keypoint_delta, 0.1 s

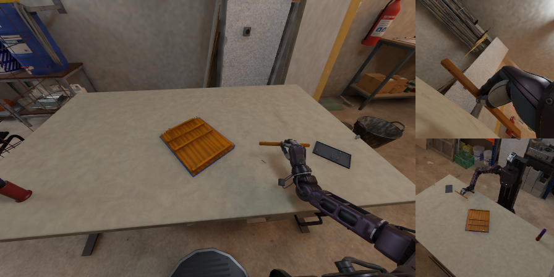R 328 460 415, -8 34 94, -3 -94 34, 4, tips 13 28 105, 17 44 106, 3 45 105, -10 43 102, -24 41 92. Base. Head -5 45. Camera 544, 0 71 70, 100 0 0

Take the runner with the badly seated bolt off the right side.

R500495499500497502500505499t500510497i500498499m500498499r500499500l500500500 B500500500
